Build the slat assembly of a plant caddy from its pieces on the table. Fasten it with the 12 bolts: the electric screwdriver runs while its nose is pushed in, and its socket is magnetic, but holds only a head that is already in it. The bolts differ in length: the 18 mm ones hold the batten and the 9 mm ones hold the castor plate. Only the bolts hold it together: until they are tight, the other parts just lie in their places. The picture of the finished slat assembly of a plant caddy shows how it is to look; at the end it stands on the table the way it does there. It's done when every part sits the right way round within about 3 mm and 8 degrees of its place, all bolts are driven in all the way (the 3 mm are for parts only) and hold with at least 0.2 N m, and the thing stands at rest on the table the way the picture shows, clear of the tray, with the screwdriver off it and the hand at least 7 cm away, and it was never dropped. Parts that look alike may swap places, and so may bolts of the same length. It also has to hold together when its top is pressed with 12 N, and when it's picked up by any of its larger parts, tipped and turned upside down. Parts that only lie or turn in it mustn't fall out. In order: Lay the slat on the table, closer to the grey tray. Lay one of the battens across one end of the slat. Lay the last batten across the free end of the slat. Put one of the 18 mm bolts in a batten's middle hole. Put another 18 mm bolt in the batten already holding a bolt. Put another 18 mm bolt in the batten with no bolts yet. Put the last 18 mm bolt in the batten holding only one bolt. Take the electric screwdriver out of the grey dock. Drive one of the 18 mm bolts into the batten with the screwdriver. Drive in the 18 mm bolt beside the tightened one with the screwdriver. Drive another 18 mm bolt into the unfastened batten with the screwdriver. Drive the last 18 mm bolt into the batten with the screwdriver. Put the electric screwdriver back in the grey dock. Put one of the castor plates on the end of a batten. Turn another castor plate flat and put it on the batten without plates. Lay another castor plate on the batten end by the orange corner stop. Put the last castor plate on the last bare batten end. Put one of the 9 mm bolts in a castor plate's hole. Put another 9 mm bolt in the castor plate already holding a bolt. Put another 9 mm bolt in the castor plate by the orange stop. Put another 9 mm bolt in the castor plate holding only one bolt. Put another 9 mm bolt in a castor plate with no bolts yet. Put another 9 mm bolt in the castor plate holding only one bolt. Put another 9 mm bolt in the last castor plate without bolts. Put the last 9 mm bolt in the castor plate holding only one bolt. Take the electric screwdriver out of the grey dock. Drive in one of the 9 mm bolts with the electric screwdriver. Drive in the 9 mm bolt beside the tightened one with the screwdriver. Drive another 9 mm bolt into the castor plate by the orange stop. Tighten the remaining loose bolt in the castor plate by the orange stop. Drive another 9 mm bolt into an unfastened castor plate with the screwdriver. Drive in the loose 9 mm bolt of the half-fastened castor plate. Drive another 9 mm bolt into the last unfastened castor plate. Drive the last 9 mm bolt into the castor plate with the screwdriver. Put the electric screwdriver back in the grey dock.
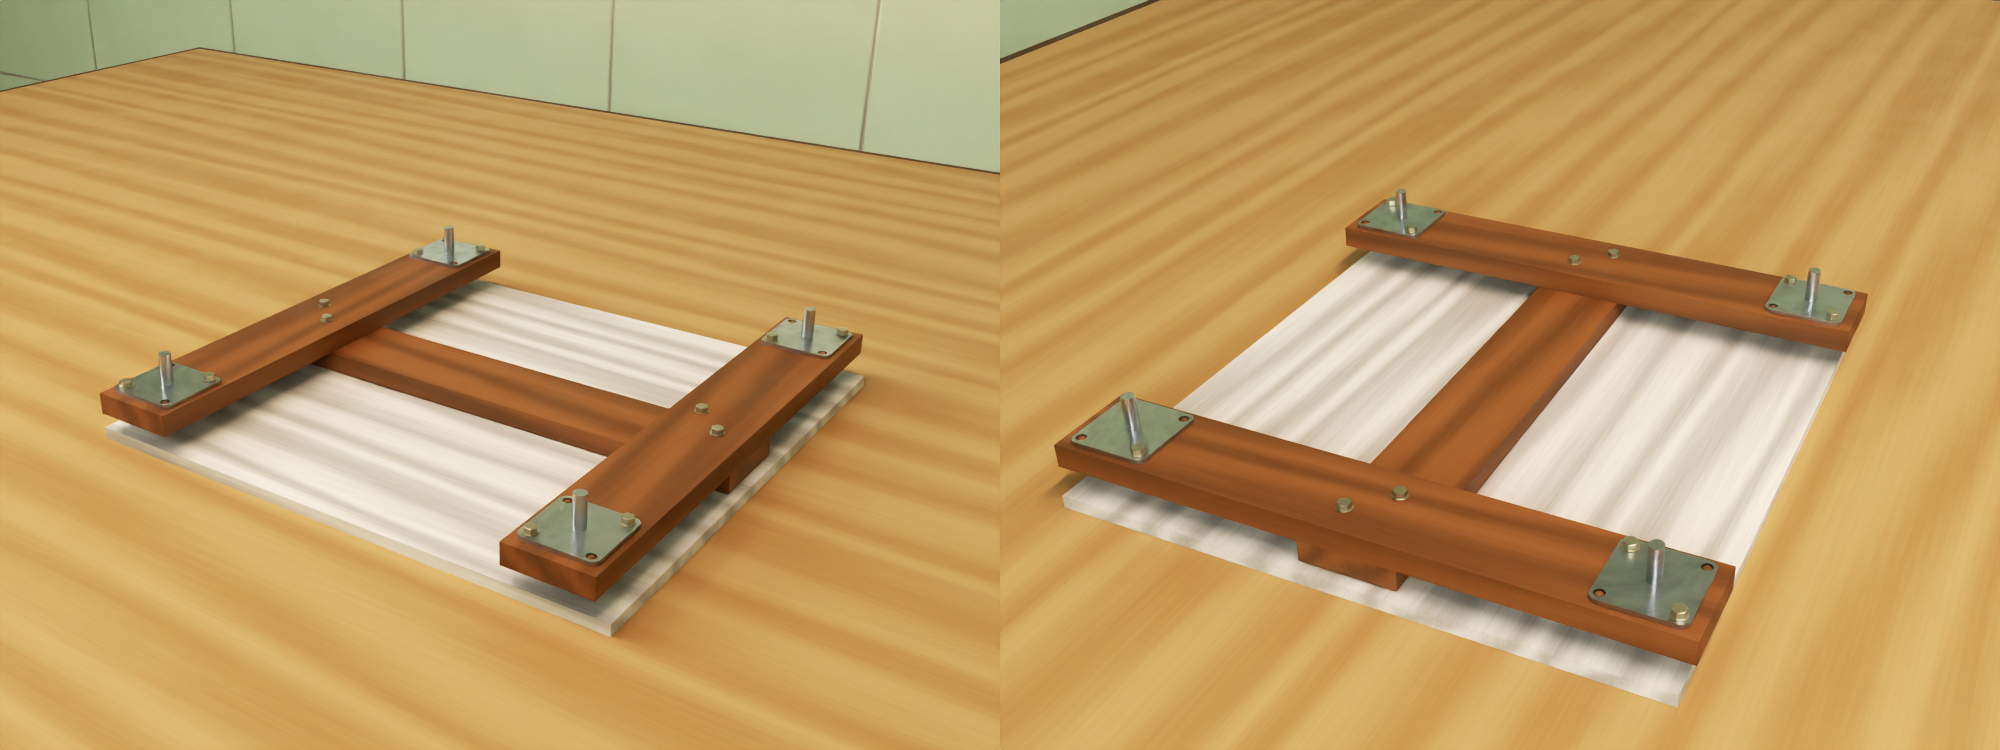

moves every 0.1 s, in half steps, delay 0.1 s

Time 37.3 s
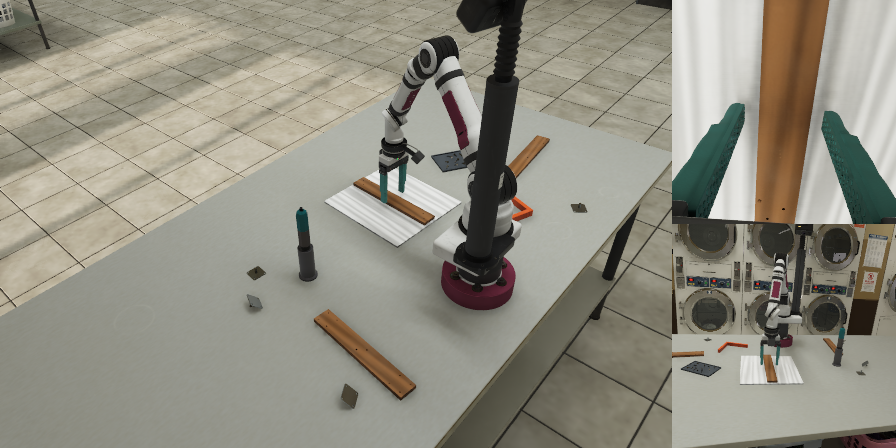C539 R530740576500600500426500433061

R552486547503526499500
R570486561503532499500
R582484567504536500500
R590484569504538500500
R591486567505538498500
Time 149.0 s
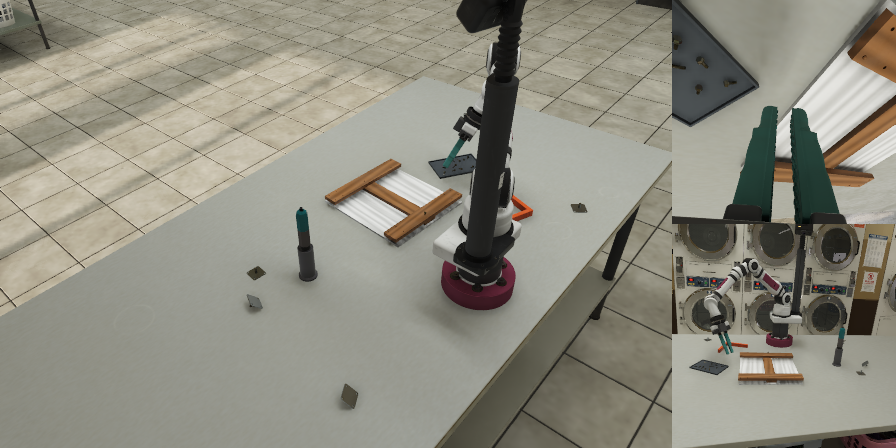C539 R572731601456589494472480406010

R524510547523436483500
R528510549520436484500
R530510550519434485500
R531510551517436486500
R530510550512444486500
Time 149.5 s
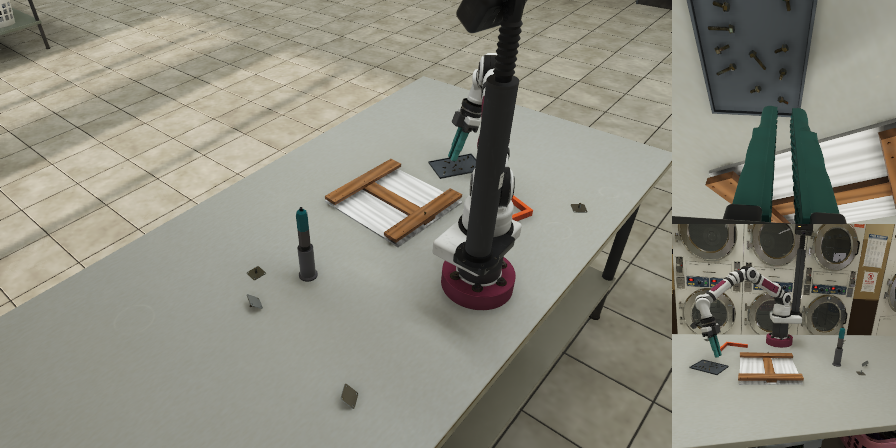C539 R579733613472596490529498404010

R524508540508456489500
R515506526504472493500
R508504514502486496500
hold
hold
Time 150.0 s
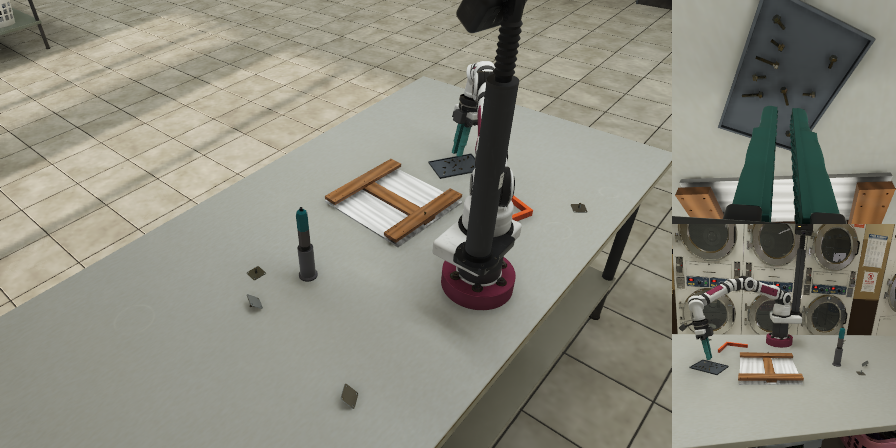C539 R583735620482598488555500417010

hold
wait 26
R500500500500500500503
R500502500
R500508500
R501520503
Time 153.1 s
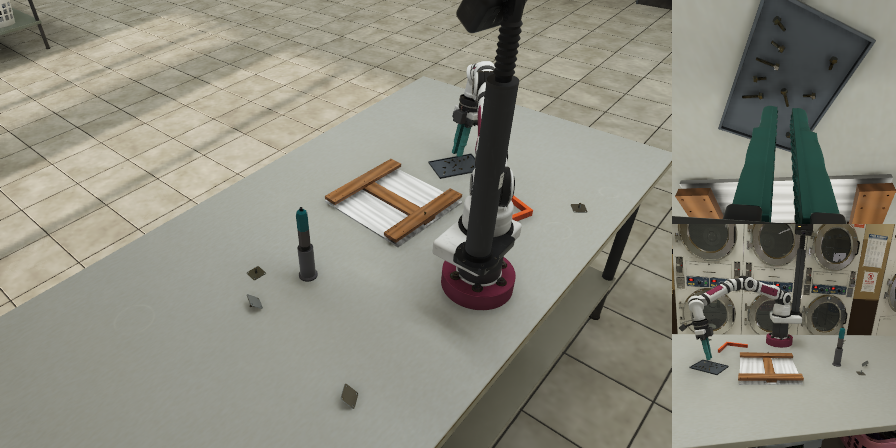C539 R583735620482598488555500416013

R501530503
R502534501500498500500
R502534501
R502528501
R502518501
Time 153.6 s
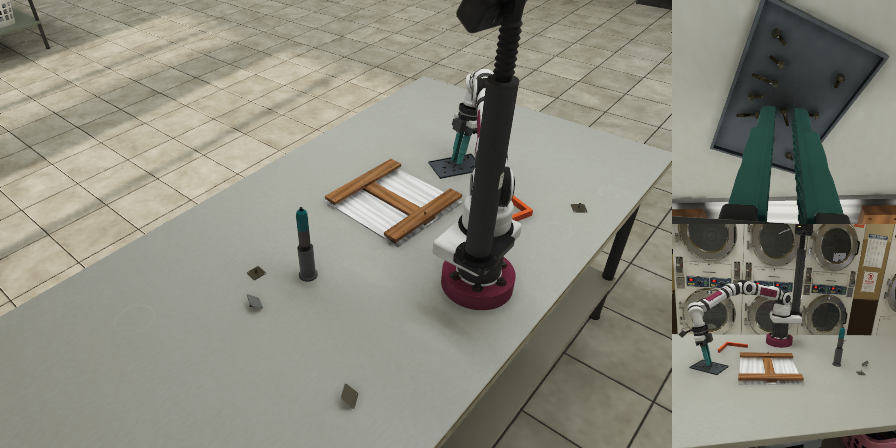C539 R584743621482598488555500417013

R500510500
R499506502
hold
hold
R500500500500500500487
hold
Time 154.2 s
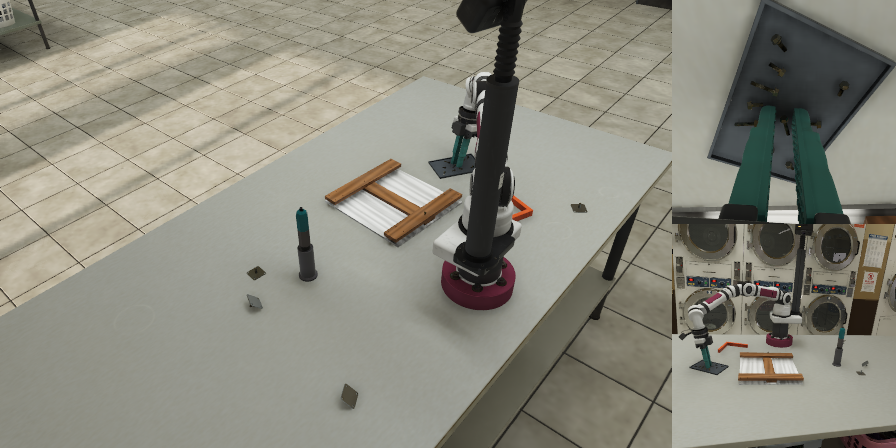C539 R583745621482598488555500417013

hold
hold
hold
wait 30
R500496500
R499492497500502500500
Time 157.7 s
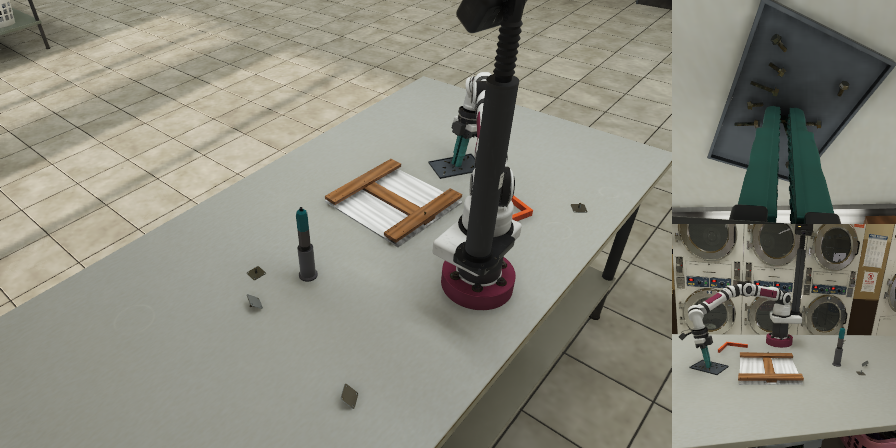C539 R583745621482598488555500417006

R494484490496512500500
R487478482491522500500
R478480470484540500500
R472482460477554501500
R468484453472562501500
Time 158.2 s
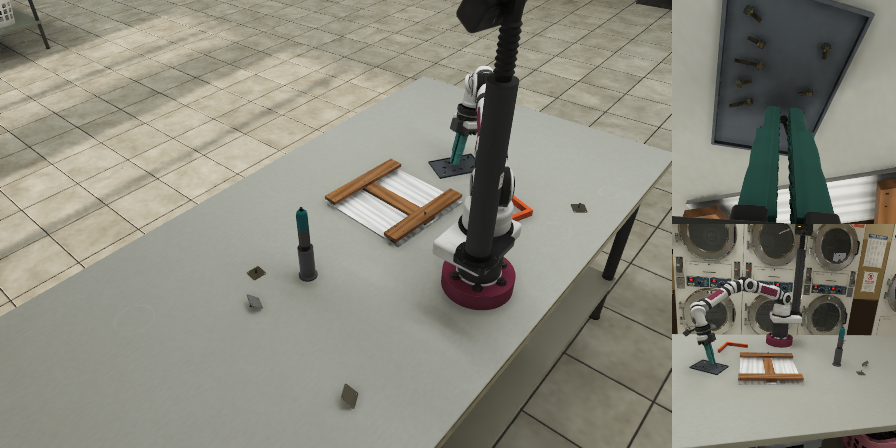C539 R580741616480597485536493407006

R468484451469564499500
R467484448465566497500
R467484448463564493500
R467486448461562492500
R469486449460560490500
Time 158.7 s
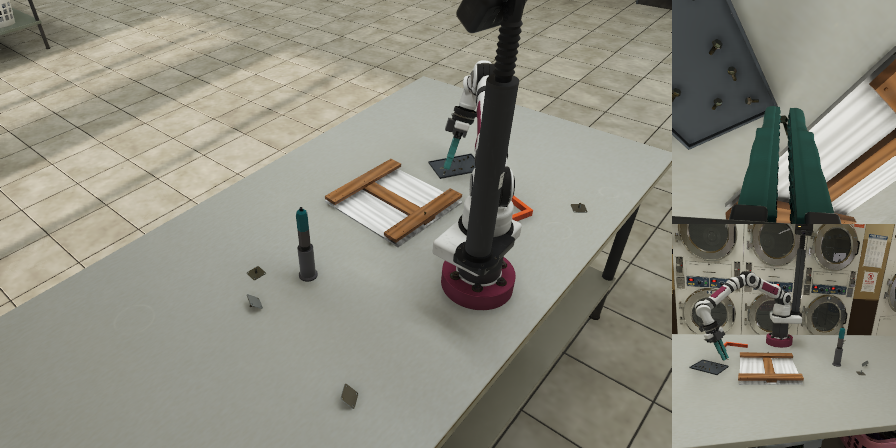C539 R572737604471592473481466408006

R470486447459560487500
R471488445458560486500
R472490446457558483500
R475490445455556482500
R474492447455554478500
